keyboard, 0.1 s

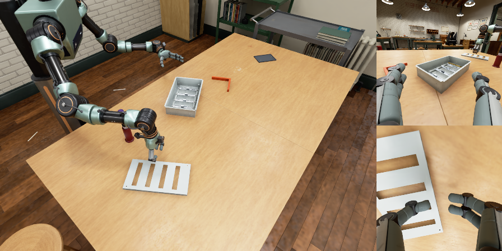R -150 819 604, 7 100 5, 24 -7 97, 31, tips 0 -24 130, 12 24 131, -12 24 131. L -113 747 1296, 52 5 -85, -85 1 -52, 126, tips 0 75 146, 12 -74 147, -12 -74 147. Base. Camera 877, -1 72 69, 100 1 0

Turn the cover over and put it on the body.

R> a5 f2 s4 q2 j1 x1
